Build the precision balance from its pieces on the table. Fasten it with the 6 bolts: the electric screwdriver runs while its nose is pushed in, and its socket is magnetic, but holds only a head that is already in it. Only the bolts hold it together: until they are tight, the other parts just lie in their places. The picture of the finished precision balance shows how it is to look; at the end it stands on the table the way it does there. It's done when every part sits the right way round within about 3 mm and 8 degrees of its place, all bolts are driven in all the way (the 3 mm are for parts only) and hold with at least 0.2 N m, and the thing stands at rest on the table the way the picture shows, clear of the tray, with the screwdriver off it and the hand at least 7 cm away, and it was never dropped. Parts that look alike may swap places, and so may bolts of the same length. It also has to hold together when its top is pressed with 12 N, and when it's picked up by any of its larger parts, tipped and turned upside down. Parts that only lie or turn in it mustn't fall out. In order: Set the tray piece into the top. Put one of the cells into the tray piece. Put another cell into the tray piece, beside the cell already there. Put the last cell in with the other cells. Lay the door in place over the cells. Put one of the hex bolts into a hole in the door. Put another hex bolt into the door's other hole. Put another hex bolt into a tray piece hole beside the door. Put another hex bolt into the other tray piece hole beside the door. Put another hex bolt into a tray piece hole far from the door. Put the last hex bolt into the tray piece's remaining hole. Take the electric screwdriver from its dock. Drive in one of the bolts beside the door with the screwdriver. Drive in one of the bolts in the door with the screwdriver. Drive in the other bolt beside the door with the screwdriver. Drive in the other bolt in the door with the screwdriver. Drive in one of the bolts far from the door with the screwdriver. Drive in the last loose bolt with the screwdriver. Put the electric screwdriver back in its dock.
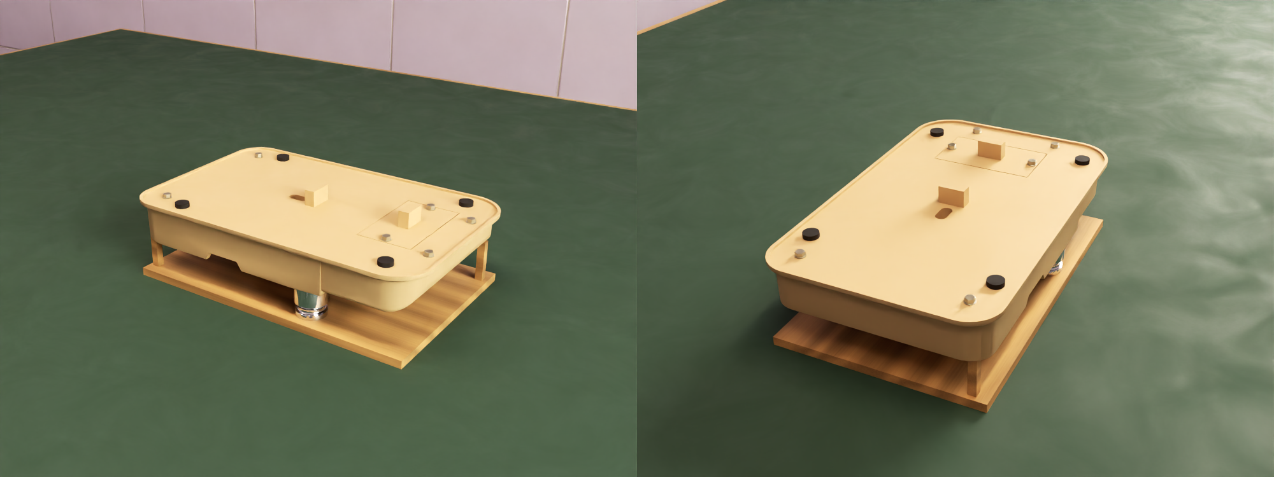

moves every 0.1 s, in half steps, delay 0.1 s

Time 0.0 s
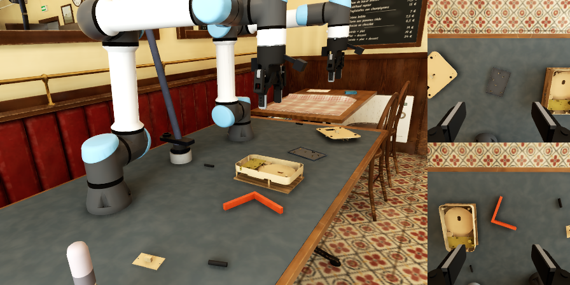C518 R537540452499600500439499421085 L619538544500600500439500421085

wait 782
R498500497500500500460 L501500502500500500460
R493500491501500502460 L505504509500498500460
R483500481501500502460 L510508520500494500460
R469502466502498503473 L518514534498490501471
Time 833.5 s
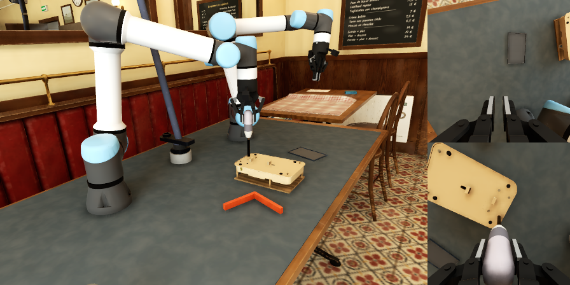C518 R529569526500600500402500519033 L621542606484597480421475444011

hold
hold
hold
hold
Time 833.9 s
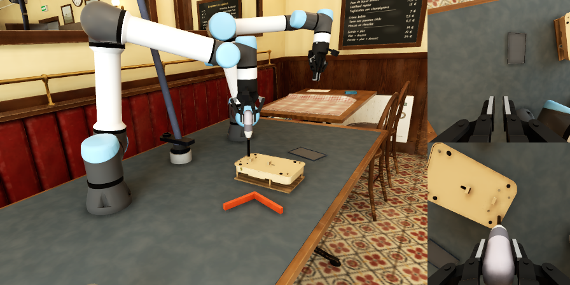C518 R529569526500600500402500519033 L621542606484597480421475444011

hold
hold
hold
hold
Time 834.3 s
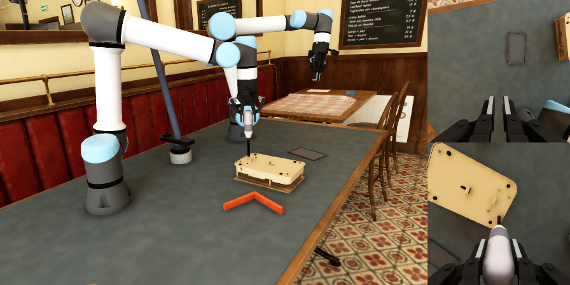C518 R529569526500600500402500519033 L621542606484597480421475444011

hold
hold
hold
hold
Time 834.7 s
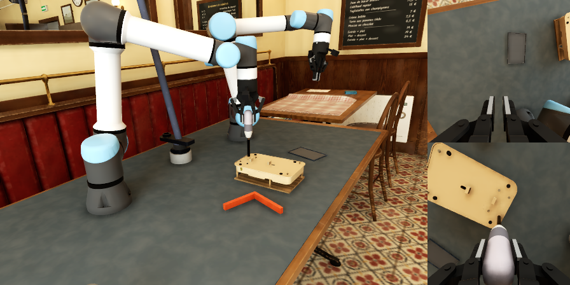C518 R529569526500600500402500519033 L621542606484597480421475444011

hold
hold
hold
hold
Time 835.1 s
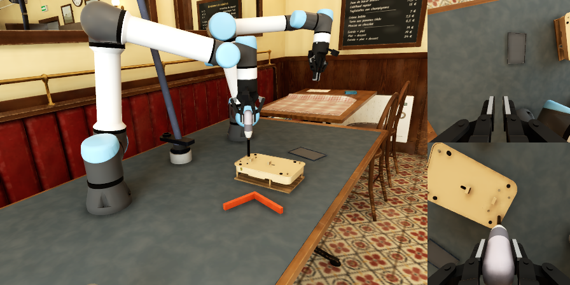C518 R529569526500600500402500519033 L621542606484597480421475444011

hold
hold
hold
hold
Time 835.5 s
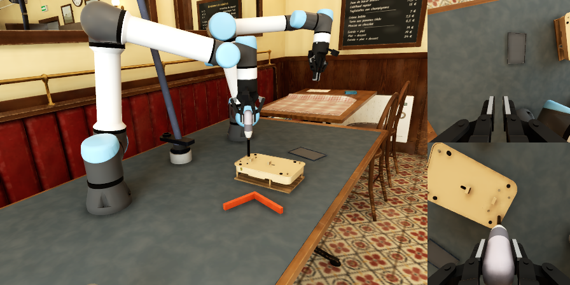C518 R529569526500600500402500519033 L621542606484597480421475444011

hold
hold
hold
hold
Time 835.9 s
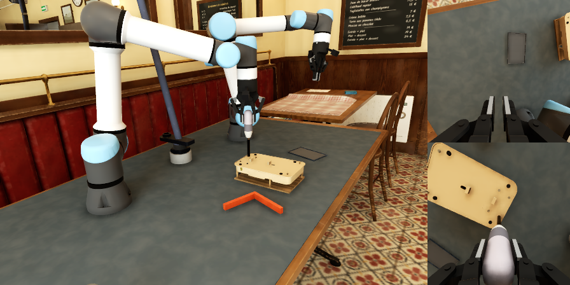C518 R529569526500600500402500519033 L621542606484597480421475444011

hold
hold
hold
hold
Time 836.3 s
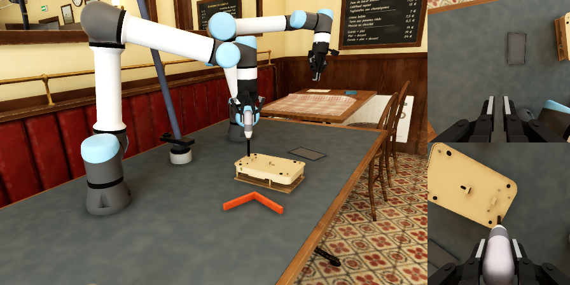C518 R529569526500600500402500519033 L621542606484597480421475444011

hold
hold
hold
hold
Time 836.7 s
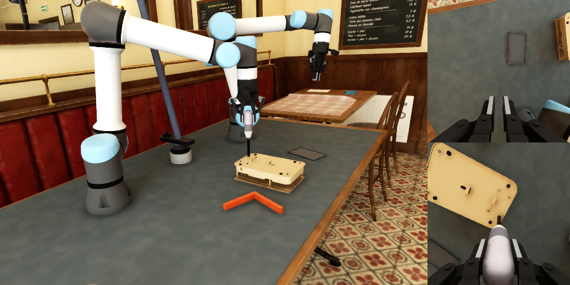C518 R529569526500600500402500519033 L621542606484597480421475444011

hold
hold
hold
hold
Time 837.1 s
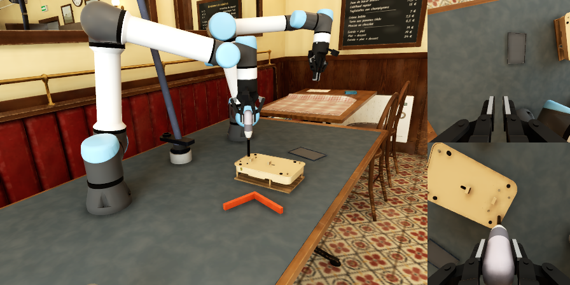C518 R529569526500600500402500519033 L621542606484597480421475444011

hold
hold
hold
R500506497501500502500
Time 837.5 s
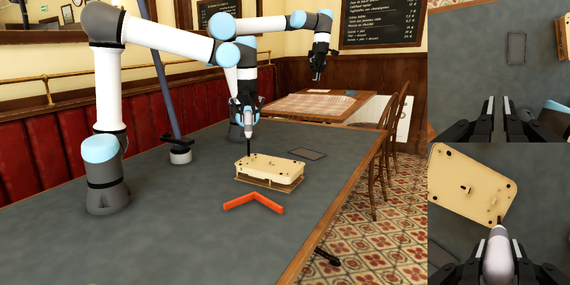C518 R529569526500600500402500519033 L621542606484597480421475444011

R507500492505500504500
R512498486509502508500
R517502479511502511500
R522504476514500515500
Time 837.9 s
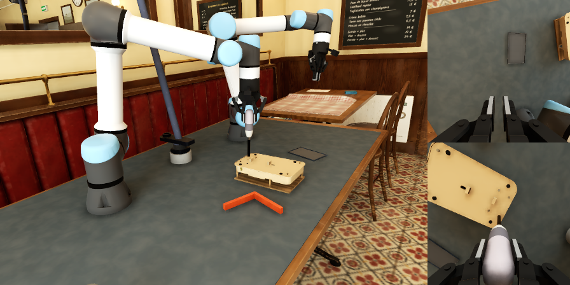C518 R531568524496600504402496519033 L621542606484597480421475444011

R525506473516500518500
R526506475516500518500
R526508475516500518500
R526510478516500518500
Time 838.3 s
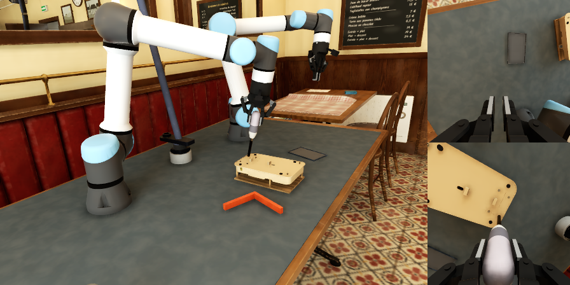C518 R536569519483597517404480518033 L621542606484597480421475444011

R524510479517500515500
R518510481514500512500
R511506489509500508500
R507502492505500504500
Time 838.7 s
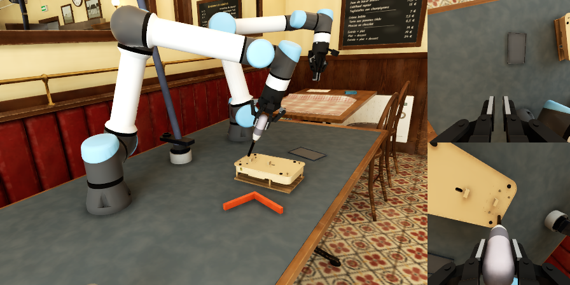C518 R540571514470591529407465514033 L621542606484597480421475444011

R505496496
R503492498500502500500
R502488496
R502482496500500500500
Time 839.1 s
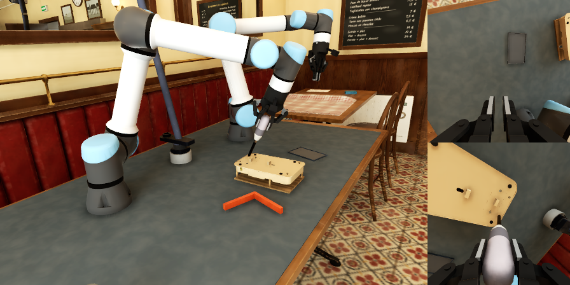C518 R541571513469590531408463514033 L621542606484597480421475444011

R500474497498500497500
R503474500495500496500
R505482504493498501500
R515490509486496505500
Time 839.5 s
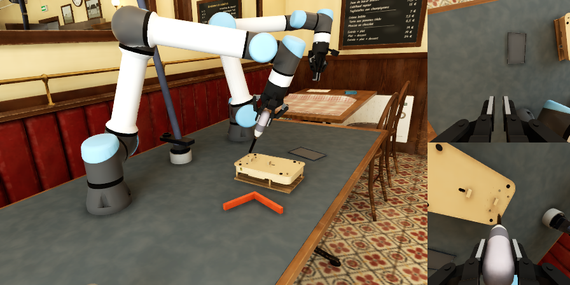C518 R542567513471591529407466515033 L621542606484597480421475444011

R531494517477494510500
R543496523468492514500
R545498526467492516500
R538500523470494513500
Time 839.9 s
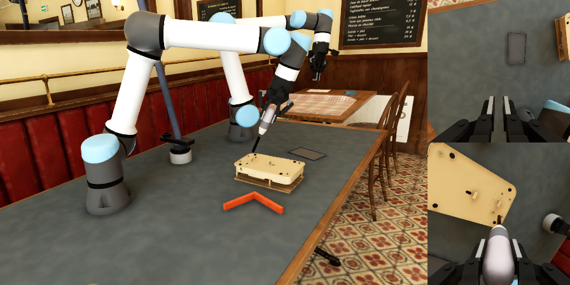C518 R548565516464592513409462517033 L621542606484597480421475444011

R523504513482496509500
R511506504491498505500
R506502501 L500500500
hold
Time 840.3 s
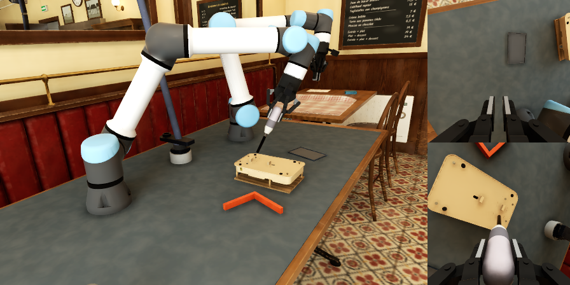C518 R553565519458590497411459520033 L621542606484597480421475444011

hold
L500500500
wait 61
R498500501
R498504504
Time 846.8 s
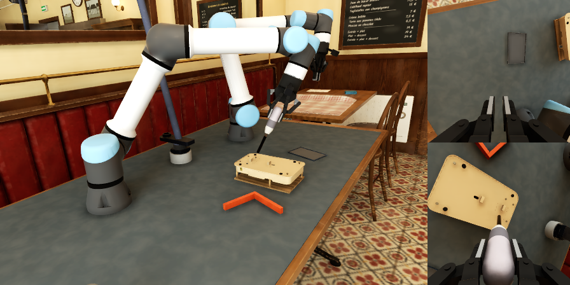C518 R554565519458591497411459520033 L621542606484597480421475444011

R498508507
R498514507
R496516508
R495514506
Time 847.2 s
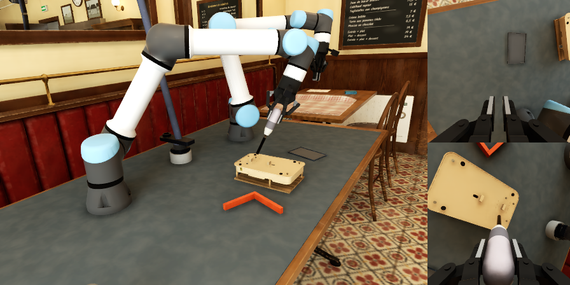C518 R553568520458590497411459520033 L621542606484597480421475444011

R494510502
R497504500
R499502498
hold
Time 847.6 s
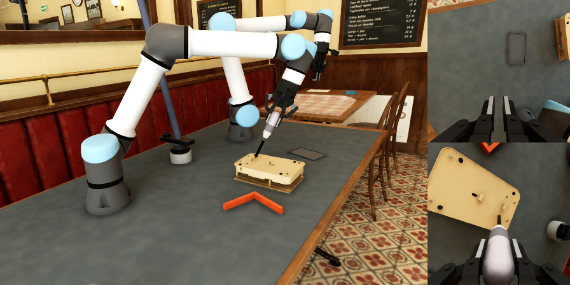C518 R552570521458591497411459520033 L621542606484597480421475444011

hold
hold
hold
hold
